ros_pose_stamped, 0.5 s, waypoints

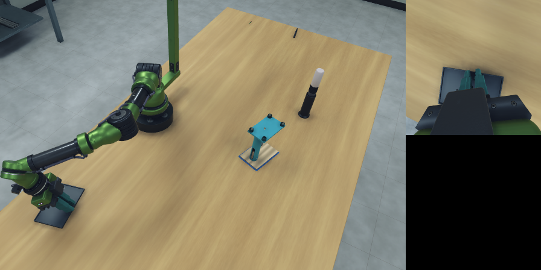R 15 -482 781, 35 24 -90, 56 -83 0, 12. Camera 613 -773 1724, -30 61 -74, 87 48 4
pose: {position: {x: 0.0147, y: -0.4822, z: 0.7814}, orientation: {x: -0.933, y: -0.285, z: -0.208, w: 0.066}}
gripper: {position: 0.0120}

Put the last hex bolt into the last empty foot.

pose: {position: {x: 0.0147, y: -0.4823, z: 0.7789}, orientation: {x: -0.933, y: -0.285, z: -0.208, w: 0.065}}
gripper: {position: 0.0000}
